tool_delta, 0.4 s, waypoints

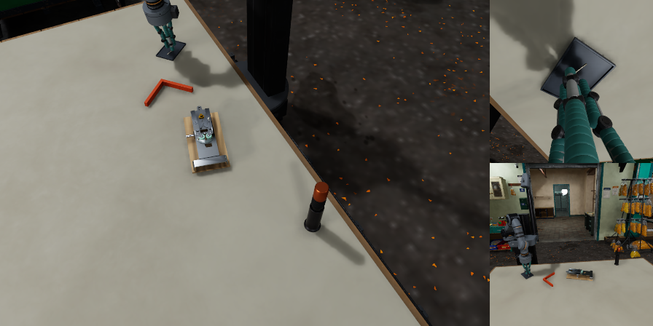R -312 991 1308, 9 99 12, -60 15 -78, 17. Base. Camera 1025, -1 81 59, 100 2 0

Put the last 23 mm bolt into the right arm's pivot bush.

R501501513504500501499
